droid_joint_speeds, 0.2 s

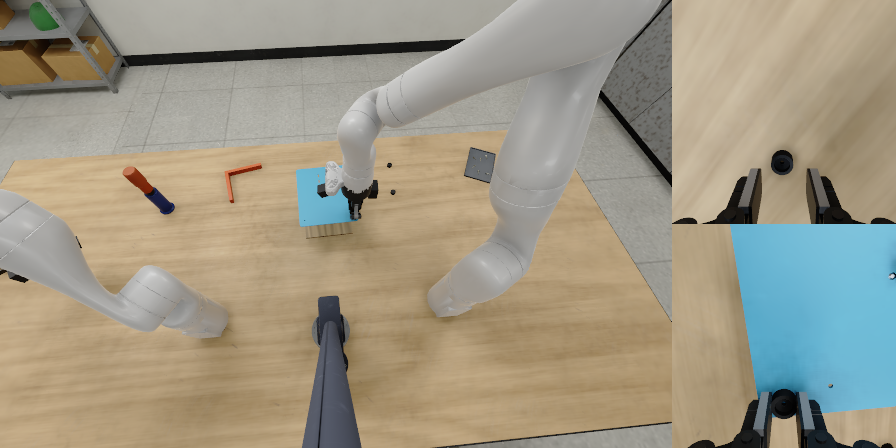R joints 29 20 -21 120 11 42 30, 299 -89 140, 0 0 -100, 100 -7 0, 16. L joints -57 36 18 113 -20 34 142, 207 716 52, 0 0 -100, -81 -59 0, 31. Camera -96 -5 807, 47 -4 -88, -8 -100 0

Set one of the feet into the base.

[0.00, 0.01, 0.00, -0.02, 0.00, 0.01, 0.00, 0.69, 0.00, 0.00, 0.00, 0.00, 0.00, 0.00, 0.00, 0.64]
